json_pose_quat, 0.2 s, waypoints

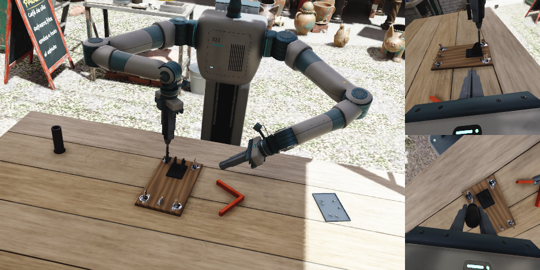R 538 -159 160, 0 0 -100, 67 74 0, 33. L 593 76 96, 0 -79 -62, -100 0 0, 2. Base. Camera 1760 149 982, -83 -12 -54, -19 98 8
{"right": {"position": [0.538, -0.159, 0.160], "rotation": [0.001, 0.362, 0.932, 0.002], "gripper": 0.033}, "left": {"position": [0.593, 0.076, 0.096], "rotation": [0.309, 0.636, -0.636, 0.308], "gripper": 0.002}, "base": [0.000, 0.000, 0.000]}

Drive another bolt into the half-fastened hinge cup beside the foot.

{"right": {"position": [0.538, -0.159, 0.159], "rotation": [-0.001, 0.362, 0.932, -0.001], "gripper": 0.023}, "left": {"gripper": 0.000}}
